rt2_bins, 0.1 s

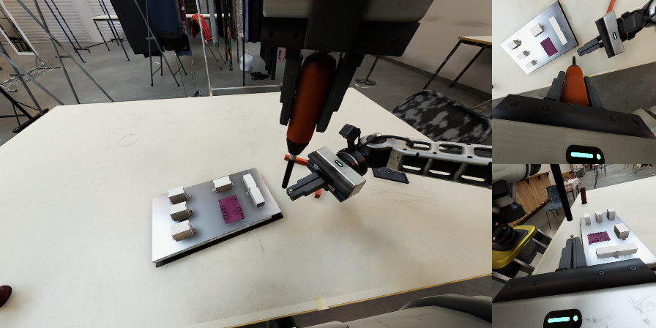R 298 -140 129, -26 94 -21, 96 26 0, 2. L 292 -111 311, 0 0 -100, -48 -88 0, 34. Base. Head -8 46. Camera 120 -12 417, 69 -10 -72, -15 -99 0

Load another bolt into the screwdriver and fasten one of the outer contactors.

0 127 132 130 128 128 128 254 128 128 128 128 128 128 255 128 128 128 128 128
